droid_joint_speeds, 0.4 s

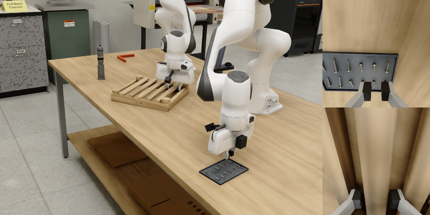R joints 39 22 15 142 -20 17 37, 311 36 47, 1 0 -100, 57 -82 0, 38. L joints -17 34 -18 119 21 30 50, 522 706 49, 0 0 -100, -98 -19 0, 14. Camera 1286 1488 658, -49 -79 -38, -86 52 3

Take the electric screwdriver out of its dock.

[-0.12, -0.19, 0.13, 0.07, 0.14, 0.12, -0.13, 0.53, 0.00, 0.00, 0.00, 0.00, 0.00, 0.00, 0.00, 0.83]
